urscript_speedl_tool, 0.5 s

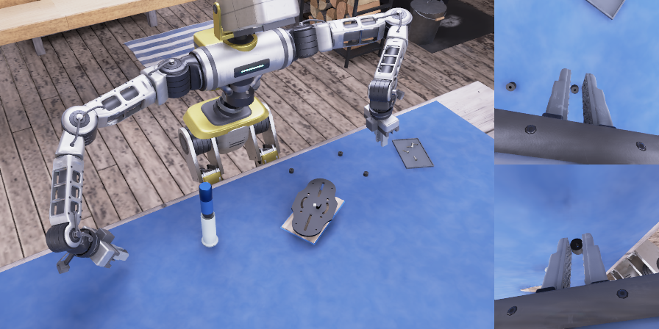R -338 1038 780, 40 82 40, -71 1 70, 14. L 426 971 1172, 22 97 11, 44 0 -90, 15. Base. Camera 1854, 0 68 74, 100 0 0

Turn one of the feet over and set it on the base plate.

speedl(in_tool([-0.095, -0.193, -0.053, -0.12, 0.47, -0.23]), a=5) # right
rq_move(255) # right
speedl(in_tool([0.000, 0.000, 0.000, 0.00, 0.00, 0.00]), a=5) # left
rq_move(220) # left
set_base([0.000, 0.000, 0.000])
